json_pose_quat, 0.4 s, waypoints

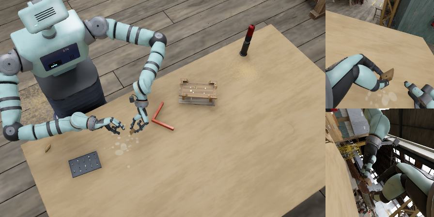R 575 75 193, 71 47 -53, 17 61 77, 16, tips 13 20 104, 13 59 106, 6 37 62. L 597 136 179, 8 -80 -59, -86 -36 37, 5, tips 13 -27 104, 13 -51 106, 6 -38 53. Base. Camera 1246 -109 1492, -44 27 -86, 53 85 0
{"right": {"position": [0.575, 0.075, 0.193], "rotation": [0.315, 0.241, 0.841, 0.368], "gripper": 0.016, "thumb": [0.013, 0.020, 0.104], "index": [0.013, 0.059, 0.106], "middle": [0.006, 0.037, 0.062]}, "left": {"position": [0.597, 0.136, 0.179], "rotation": [0.374, 0.785, -0.424, 0.254], "gripper": 0.005, "thumb": [0.013, -0.027, 0.104], "index": [0.013, -0.051, 0.106], "middle": [0.006, -0.038, 0.053]}, "base": [0.000, 0.000, 0.000]}

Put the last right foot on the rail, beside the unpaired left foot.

{"right": {"position": [0.535, 0.026, 0.198], "rotation": [0.283, 0.032, 0.901, 0.328], "thumb": [0.013, 0.019, 0.104], "index": [0.012, 0.060, 0.106], "middle": [0.006, 0.037, 0.061]}, "left": {"position": [0.591, 0.276, 0.194], "rotation": [0.297, 0.831, -0.402, 0.243], "gripper": 0.000, "thumb": [0.015, -0.039, 0.101], "index": [0.015, -0.039, 0.102], "middle": [0.006, -0.038, 0.052]}}
